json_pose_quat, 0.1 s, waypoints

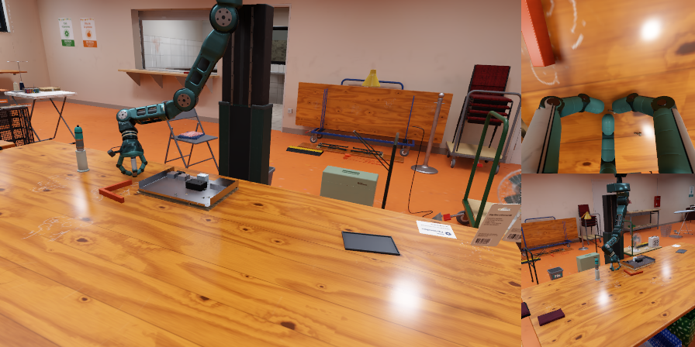R 299 -307 0, 0 0 -100, -62 -78 0, 15, tips 0 -15 136, 13 8 136, -14 8 136. Base. Camera 1257 692 494, -86 -38 -34, -41 91 5
{"arm": {"position": [0.299, -0.307, 0.000], "rotation": [0.000, -0.944, 0.329, 0.001], "gripper": 0.015, "thumb": [0.000, -0.015, 0.136], "index": [0.013, 0.008, 0.136], "middle": [-0.014, 0.008, 0.136]}, "base": [0.000, 0.000, 0.000]}

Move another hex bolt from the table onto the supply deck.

{"arm": {"position": [0.300, -0.307, -0.004], "gripper": 0.011, "thumb": [0.000, -0.013, 0.136], "index": [0.011, 0.006, 0.136], "middle": [-0.012, 0.007, 0.136]}}
